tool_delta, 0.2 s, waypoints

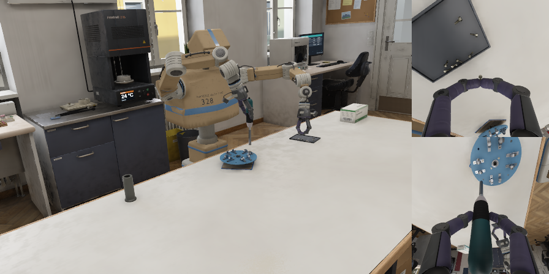R 174 392 1497, 37 92 14, -33 -1 94, 24, tips 0 -19 145, 0 21 146. L 498 595 1764, -11 95 -31, 39 -24 -89, 0, tips 0 7 130, 0 -6 130. Base. Camera 643, -2 31 95, 100 7 0

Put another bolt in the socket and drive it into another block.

R474518504500501500485t500527487i500459477 L482501502494493468500t500498499i500504498 B500500500
